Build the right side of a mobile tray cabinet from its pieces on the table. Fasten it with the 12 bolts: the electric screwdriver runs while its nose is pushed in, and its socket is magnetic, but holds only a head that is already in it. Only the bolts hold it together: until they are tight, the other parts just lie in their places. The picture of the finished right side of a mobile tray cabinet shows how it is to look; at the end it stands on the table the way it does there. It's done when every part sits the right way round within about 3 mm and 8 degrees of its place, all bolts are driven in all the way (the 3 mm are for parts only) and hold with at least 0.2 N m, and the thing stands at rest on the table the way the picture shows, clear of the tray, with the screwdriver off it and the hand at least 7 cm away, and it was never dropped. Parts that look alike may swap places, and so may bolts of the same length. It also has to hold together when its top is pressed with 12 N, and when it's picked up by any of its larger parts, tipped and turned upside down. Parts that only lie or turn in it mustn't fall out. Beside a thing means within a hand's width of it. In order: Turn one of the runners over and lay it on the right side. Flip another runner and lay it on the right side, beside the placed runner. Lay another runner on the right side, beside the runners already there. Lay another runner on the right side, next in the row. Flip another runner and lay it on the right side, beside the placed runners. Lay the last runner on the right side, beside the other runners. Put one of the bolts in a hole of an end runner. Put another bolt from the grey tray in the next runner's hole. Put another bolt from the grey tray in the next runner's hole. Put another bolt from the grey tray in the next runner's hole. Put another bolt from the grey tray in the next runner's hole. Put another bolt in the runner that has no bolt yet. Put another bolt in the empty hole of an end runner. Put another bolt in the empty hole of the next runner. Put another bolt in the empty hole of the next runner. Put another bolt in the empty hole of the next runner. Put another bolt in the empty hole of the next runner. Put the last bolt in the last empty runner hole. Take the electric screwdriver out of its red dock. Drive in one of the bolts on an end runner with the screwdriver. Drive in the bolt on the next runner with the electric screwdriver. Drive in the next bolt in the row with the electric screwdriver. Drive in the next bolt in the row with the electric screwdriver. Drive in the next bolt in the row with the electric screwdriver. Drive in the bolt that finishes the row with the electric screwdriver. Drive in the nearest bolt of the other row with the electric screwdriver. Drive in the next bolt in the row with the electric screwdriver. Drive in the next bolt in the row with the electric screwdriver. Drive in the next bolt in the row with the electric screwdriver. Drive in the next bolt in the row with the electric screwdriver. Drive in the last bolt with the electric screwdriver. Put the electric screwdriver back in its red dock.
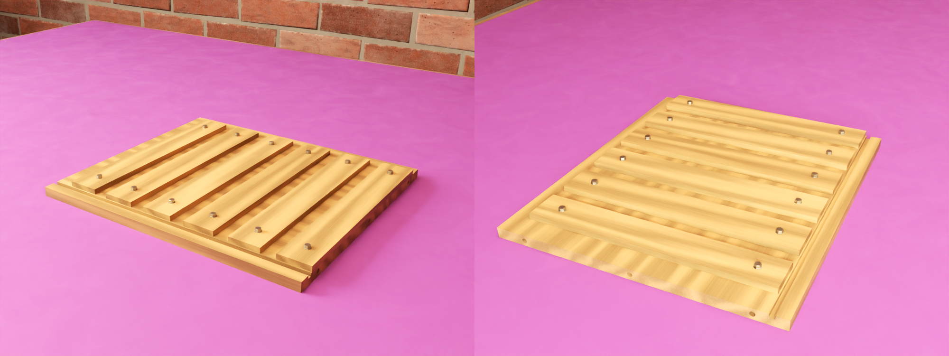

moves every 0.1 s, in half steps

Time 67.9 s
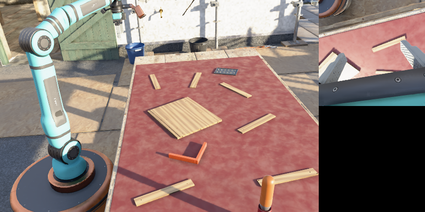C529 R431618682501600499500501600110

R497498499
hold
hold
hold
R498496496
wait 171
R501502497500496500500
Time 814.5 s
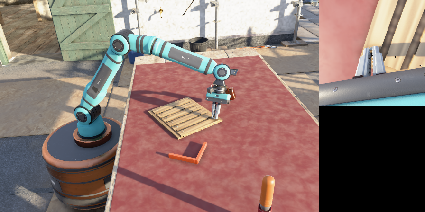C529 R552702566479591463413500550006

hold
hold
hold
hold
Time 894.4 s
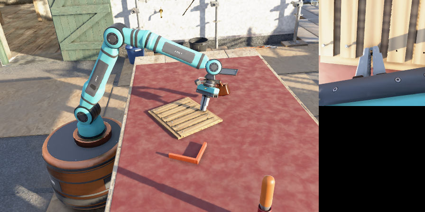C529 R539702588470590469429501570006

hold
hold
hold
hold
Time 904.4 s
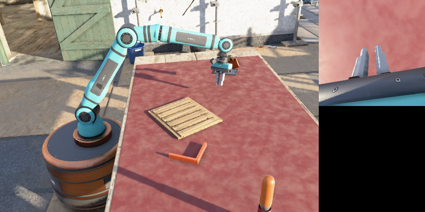C529 R572692644485597479421501561015

R568498629509492491500
R566500626510492493500
R565502624510492493500
R566502626510492493500
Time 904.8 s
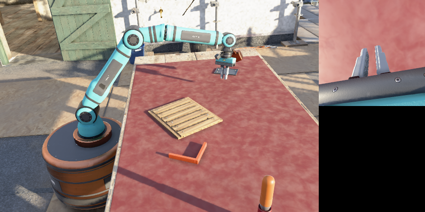C529 R583693664489598483418501557015

R567500627510492493500
R569502631512492492500
R569504635512490492500
R570508637512490492500
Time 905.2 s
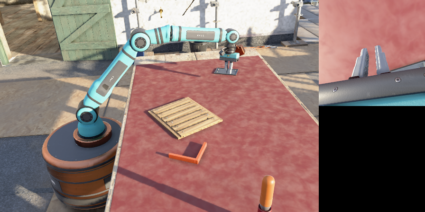C529 R593693684494599488416501554015

R568510638512490492500
R569512631511492495500
R567512623511492495500
R565514613511492495500
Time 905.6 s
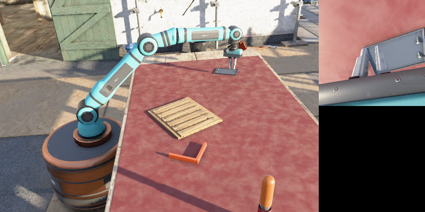C529 R603695703497600493413501550015

R561518606510492493500
R550518587
R535518561505496497500
R519512533504498498500
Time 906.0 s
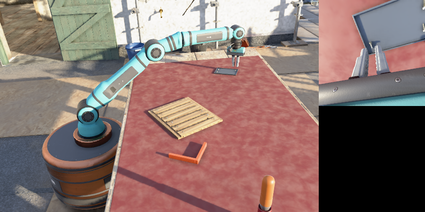C529 R613698720500600497411501547015

R509506513
hold
hold
hold
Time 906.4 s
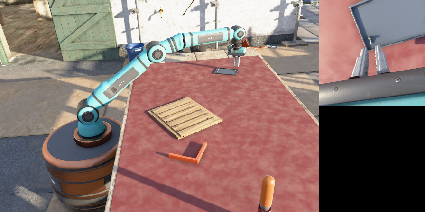C529 R614700722500600499411501546015

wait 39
R497498499500500500503
R494500492
R489506483500498500495
R485514474
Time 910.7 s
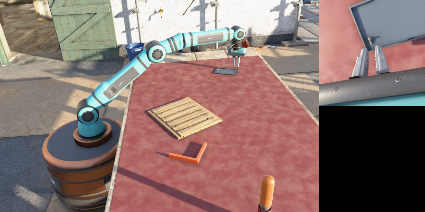C529 R614700721500600498411501546011

R482520469500496500500
R485522474
R488520481
hold
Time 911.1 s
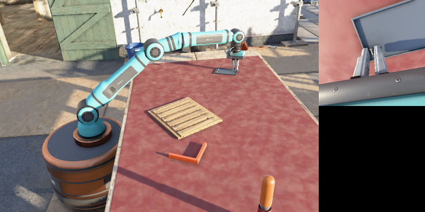C529 R612703718500600498410501544012

R497506495
R498502496
R496498497
R493498499
